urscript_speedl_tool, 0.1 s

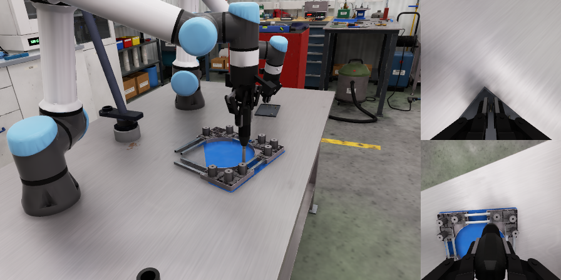R 81 331 836, 0 100 1, -70 1 -72, 34. L 249 479 1438, -10 95 30, 94 -1 34, 8. Camera 1283, -2 43 90, 100 4 0

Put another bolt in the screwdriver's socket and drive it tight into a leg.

speedl(in_tool([0.000, -0.001, 0.000, 0.00, 0.00, 0.00]), a=5) # right
rq_move(182) # right
speedl(in_tool([0.001, 0.000, 0.000, 0.00, 0.00, 0.00]), a=5) # left
rq_move(228) # left
